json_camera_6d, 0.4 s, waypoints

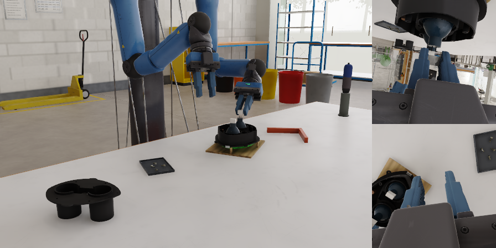R 60 -95 1085, 9 99 -14, -94 3 -33, 32. L 195 -48 1241, -34 75 -57, 90 10 -42, 17. Base. Camera 389, -1 -97 -25
{"right": {"position": [0.060, -0.095, 1.085], "rotation": [0.317, -0.164, -0.934, -0.944, 0.035, -0.327], "gripper": 0.032}, "left": {"position": [0.195, -0.048, 1.241], "rotation": [0.257, 0.658, 0.708, 0.903, 0.098, -0.419], "gripper": 0.017}, "base": [0.000, 0.000, 0.000]}

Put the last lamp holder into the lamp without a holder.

{"right": {"position": [0.060, -0.096, 1.085], "rotation": [0.314, -0.162, -0.935, -0.946, 0.033, -0.323], "gripper": 0.032}, "left": {"position": [0.195, -0.044, 1.242], "rotation": [0.258, 0.658, 0.708, 0.903, 0.097, -0.418], "gripper": 0.000}, "base": [0.000, 0.000, -0.001]}
